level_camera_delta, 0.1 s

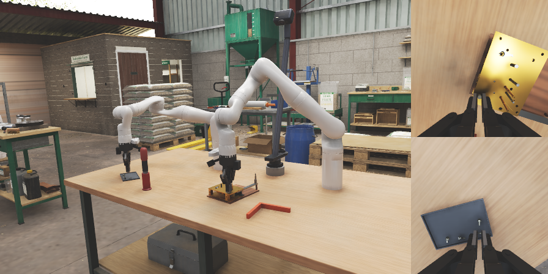R -460 467 1763, 0 100 0, 10 0 -99, 7. L 78 466 1356, -1 100 1, 44 -1 90, 7. Camera 1297, -1 18 98, 100 5 0

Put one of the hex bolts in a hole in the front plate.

R500502500500500500502 L500500500500500500514
